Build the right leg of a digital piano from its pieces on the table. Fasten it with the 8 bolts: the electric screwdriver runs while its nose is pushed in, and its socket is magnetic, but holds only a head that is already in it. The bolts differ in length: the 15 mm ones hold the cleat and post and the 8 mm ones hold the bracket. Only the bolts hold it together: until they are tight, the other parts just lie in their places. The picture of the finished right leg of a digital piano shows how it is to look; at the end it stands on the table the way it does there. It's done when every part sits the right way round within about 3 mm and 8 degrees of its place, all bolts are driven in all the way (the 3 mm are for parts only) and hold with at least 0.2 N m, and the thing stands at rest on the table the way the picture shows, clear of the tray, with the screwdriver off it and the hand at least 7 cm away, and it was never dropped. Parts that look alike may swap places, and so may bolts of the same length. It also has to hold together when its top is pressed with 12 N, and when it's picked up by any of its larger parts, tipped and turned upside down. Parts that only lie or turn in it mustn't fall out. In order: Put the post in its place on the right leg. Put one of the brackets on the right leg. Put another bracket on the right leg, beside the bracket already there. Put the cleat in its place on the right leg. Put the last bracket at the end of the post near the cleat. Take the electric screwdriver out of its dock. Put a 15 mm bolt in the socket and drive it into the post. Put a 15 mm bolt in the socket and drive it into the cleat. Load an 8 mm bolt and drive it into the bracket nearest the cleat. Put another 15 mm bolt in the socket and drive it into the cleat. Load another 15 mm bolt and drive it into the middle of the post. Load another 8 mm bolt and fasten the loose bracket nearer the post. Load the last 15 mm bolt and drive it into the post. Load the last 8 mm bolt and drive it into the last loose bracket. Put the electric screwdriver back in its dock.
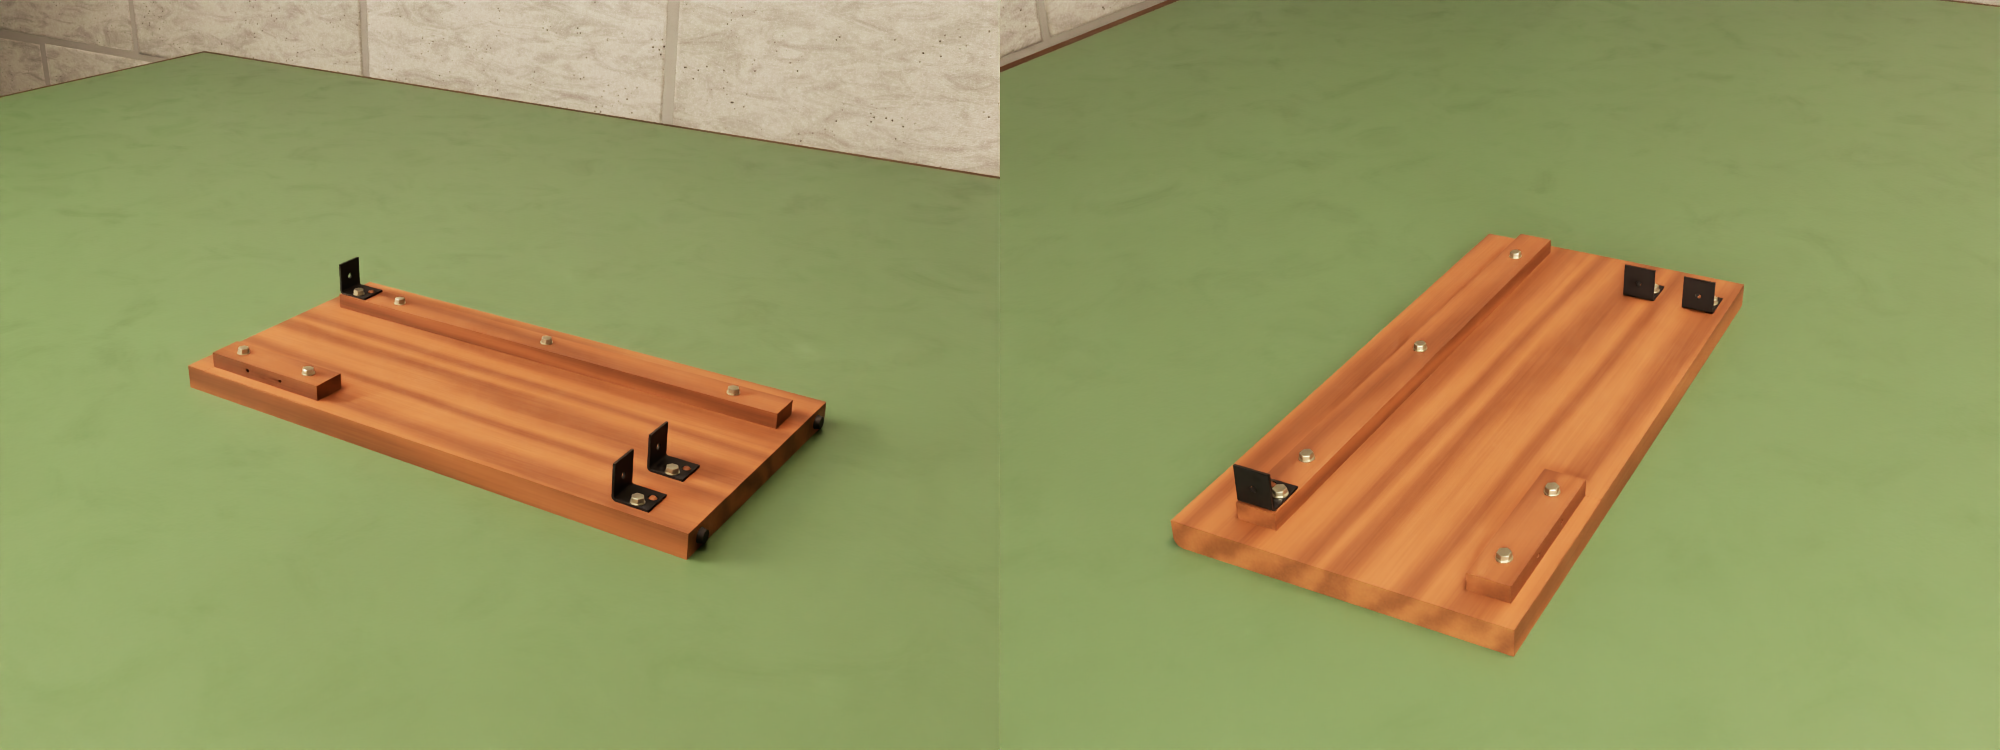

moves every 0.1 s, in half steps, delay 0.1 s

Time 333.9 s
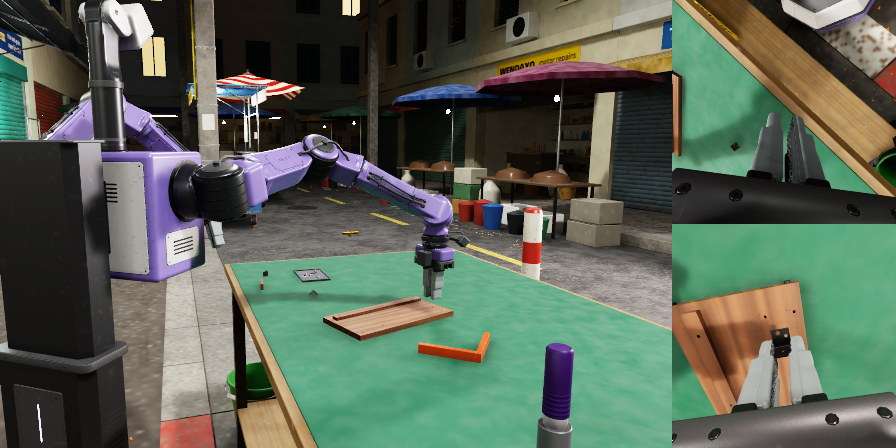C509 R564601569498600500557501418016e490512557 L415576620530589466440546566010e351476590

R504520498500500498500
hold
hold
hold
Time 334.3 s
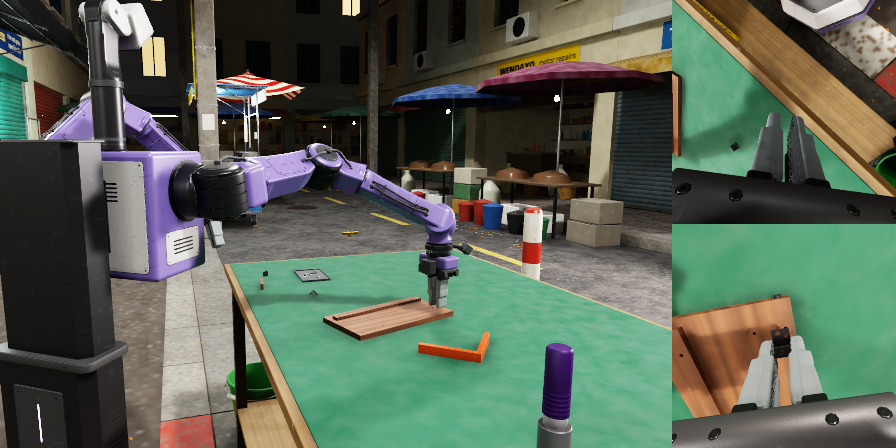C509 R566605569500600499557499418016e491515557 L415576620530589466440546566010e351476590

hold
hold
hold
R500500500
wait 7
R500502502
R502506502
R502512502500502498500
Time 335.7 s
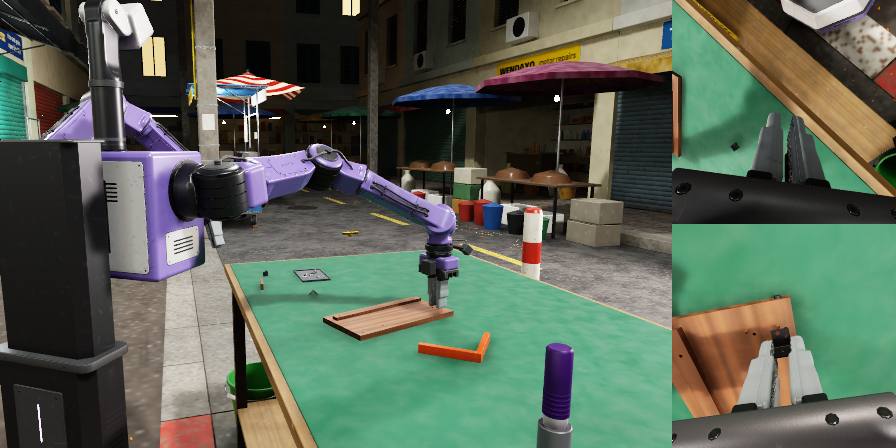C509 R566606569500600499557499418016e492516557 L415576620530589466440546566010e351476590

R502518500
R502516500
R502512500
hold
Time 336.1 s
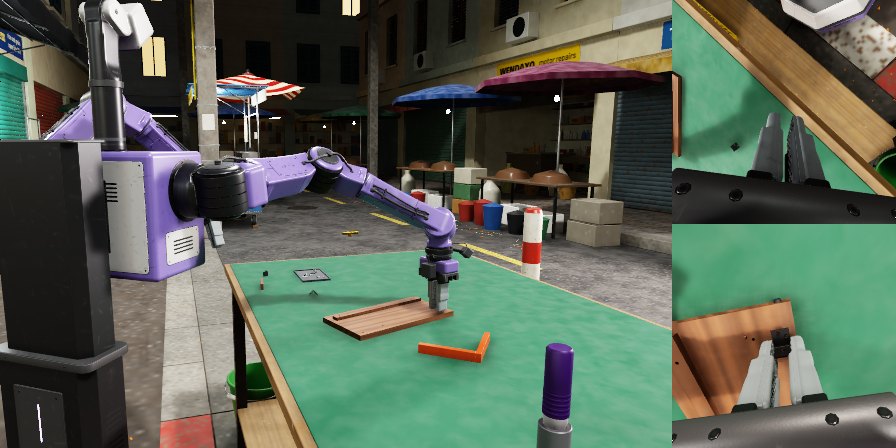C509 R567608569501600499557499418016e492518557 L415576620530589466440546566010e351476590

hold
hold
hold
hold
hold
hold
hold
hold
hold
R500502500
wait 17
R498502500
hold
R496502500
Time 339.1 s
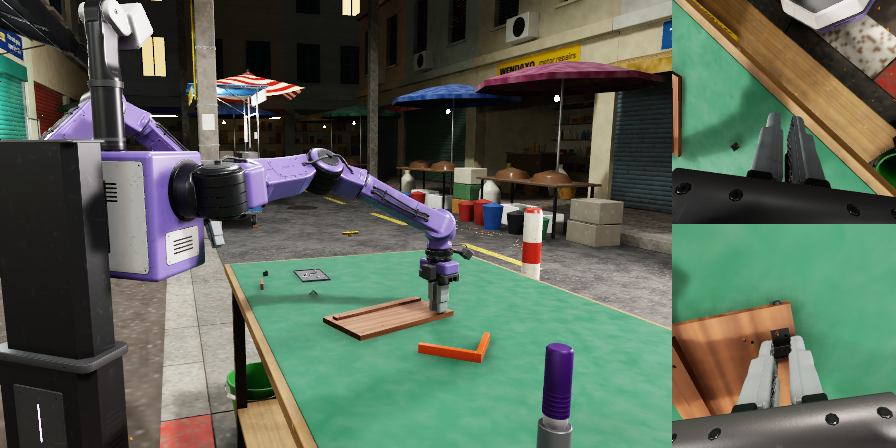C509 R567609569501600499557499418016e492518557 L414576620530589466440546566010e351476590

R496502500
R496502498
R498502498
R500500498
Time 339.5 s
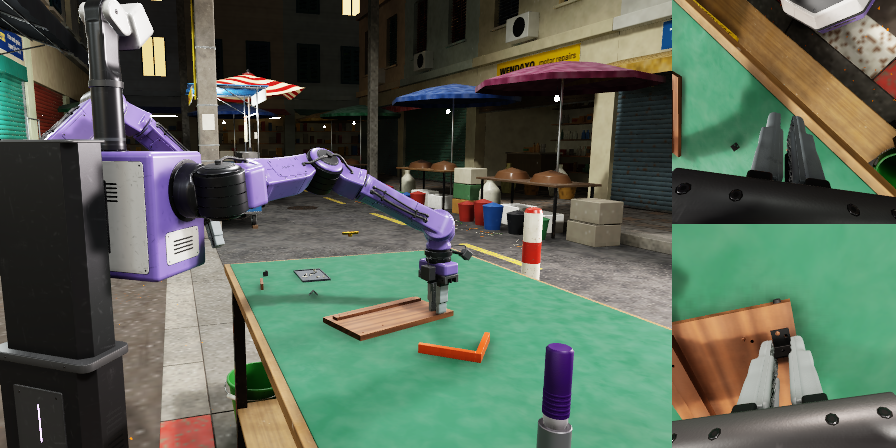C509 R566609569501600499557499418016e492518557 L415576620530589466440546566010e351476590

hold
R500500500
R500500502
hold
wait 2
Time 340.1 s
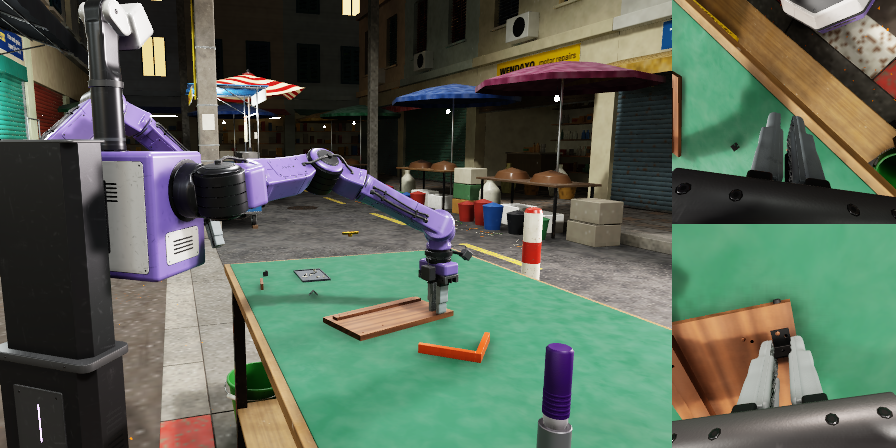C509 R566609569501600499557499418016e492518557 L415576619530589466440546566010e351476590

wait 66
Re508488492
Re516476482
Re524466472
Re527464466
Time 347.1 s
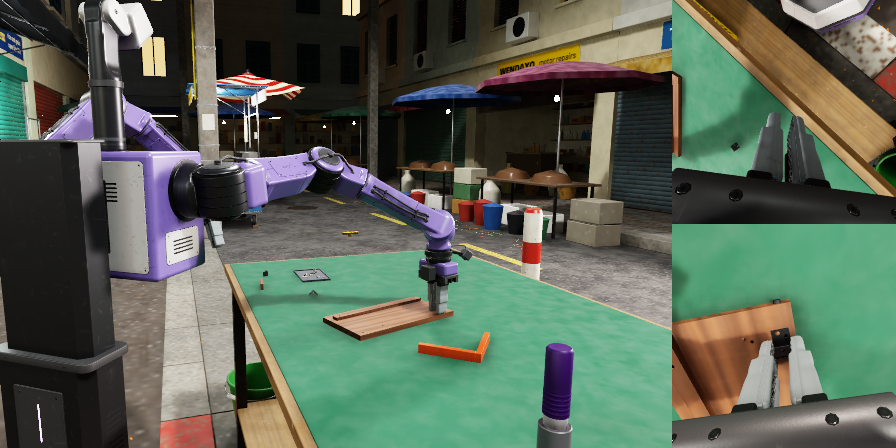C509 R566609569501600499556499417016e494515555 L414576620530589466440546566010e351477590

R500500502502500500500
hold
hold
hold
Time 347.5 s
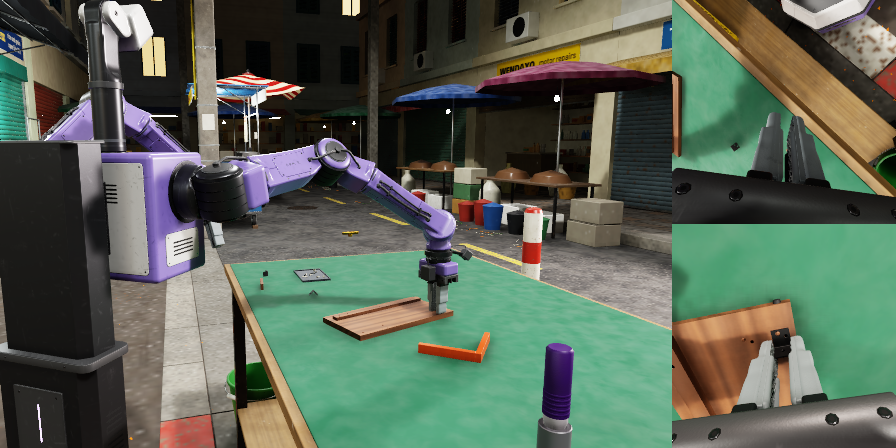C509 R566609569501600499556499417016e496512552 L415576619530589466440546566010e350477590

hold
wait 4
R500500500500500500514
R500500500500500500508
hold
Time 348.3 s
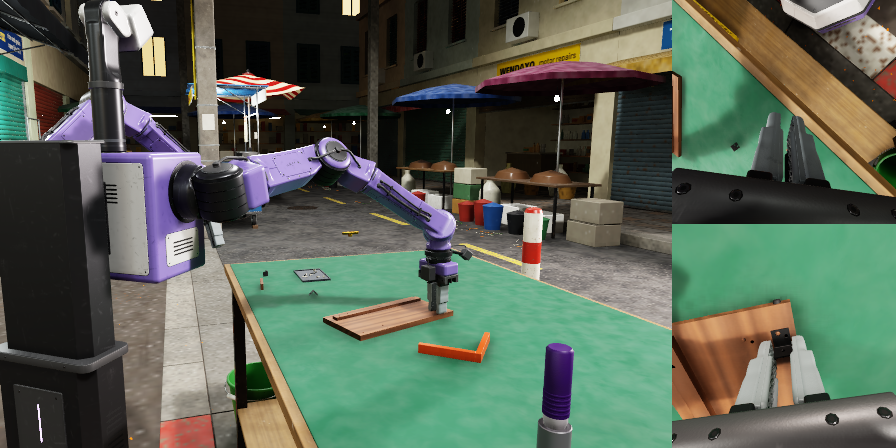C509 R566609569501600500556499417030e496512552 L415576620530589466440546566010e350477590

hold
hold
R500496498
R500488498
R498468498e490482506
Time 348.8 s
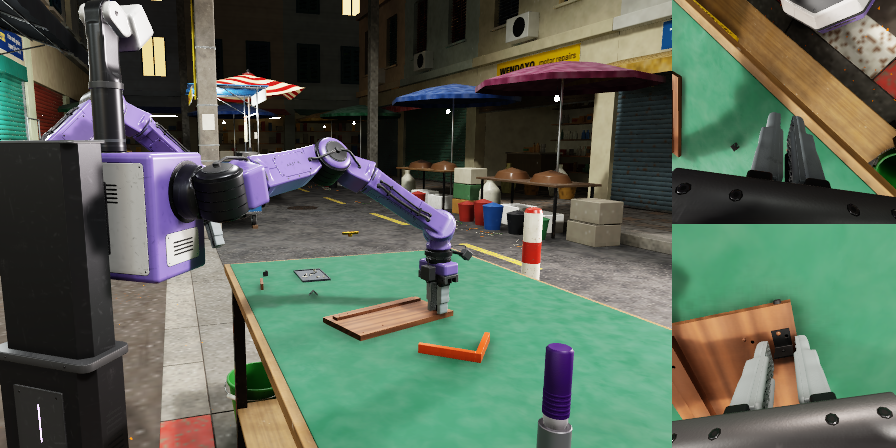C509 R566609569501600500556499417024e496512552 L415576620530589466440546566010e350477590

R498446496e478476514
R498422496e468474522
R500404496e462476527 Le506498494
R502392498e460478527
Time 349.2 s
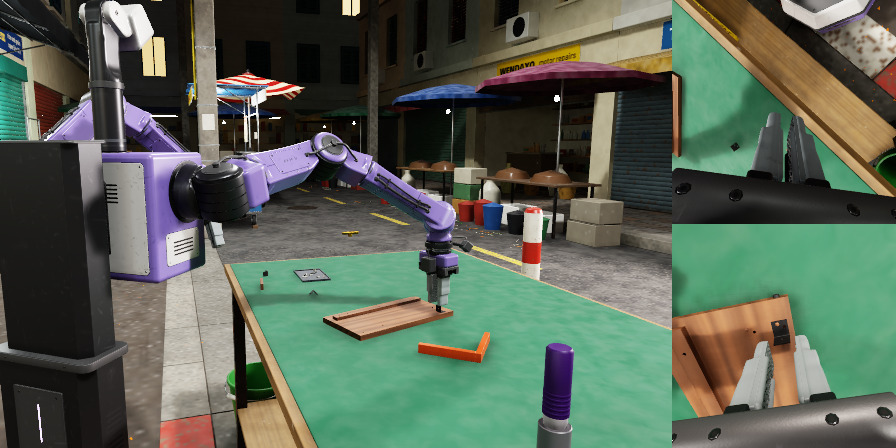C509 R566600568501600500556499417024e492507554 L415576620530589466440546566010e351477590

R500386500e462480525
R500400502e470488520
R498426502
R500456502
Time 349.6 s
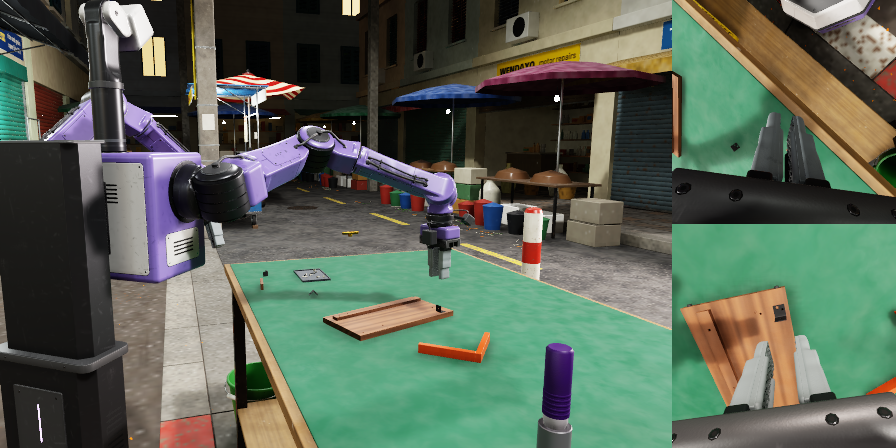C509 R566582568501600500556499417024e486504558 L415576619530589466440546566010e351476590

R500480500
hold
hold
hold
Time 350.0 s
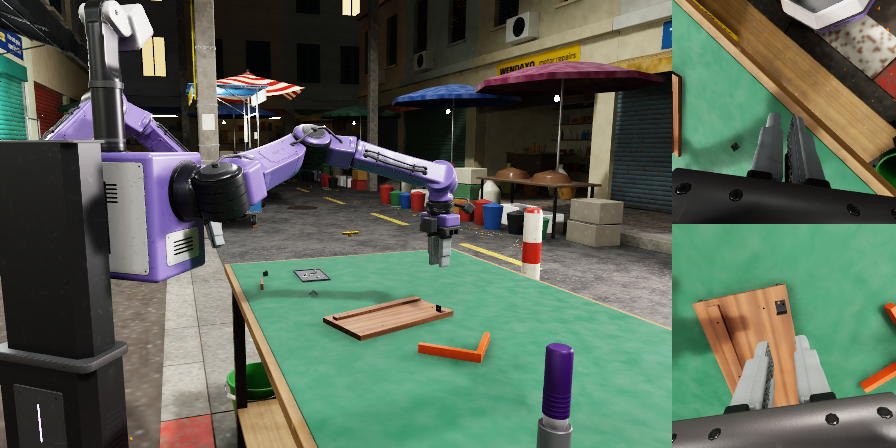C509 R566578568501600500557499418024e486504558 L415576620530589466440546566010e351476590

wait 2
R500500502500498500500
R502502510502494498500
R502502520506486494500
R503504534508478488500
R503504548512470484500
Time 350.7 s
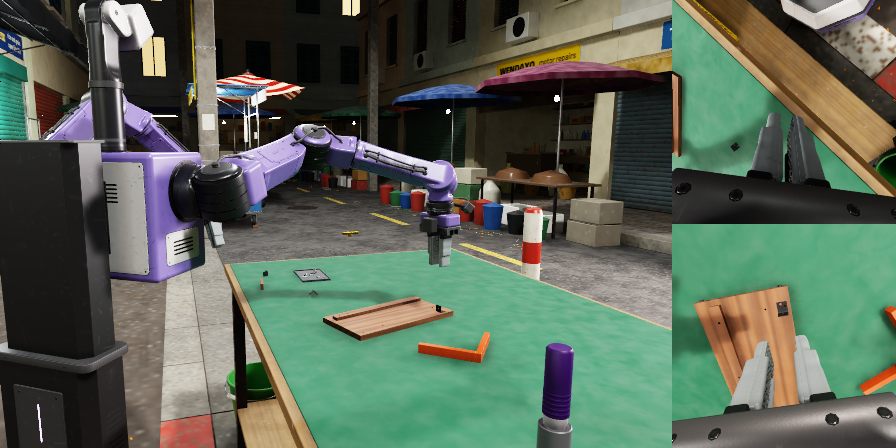C509 R567579570503600501560499420024e485503558 L415576620530589466440546566010e351476590

R503504562514464480500
R503502574516458476500e478478506
R501500588516454470500
R499494598517450464500e468470504
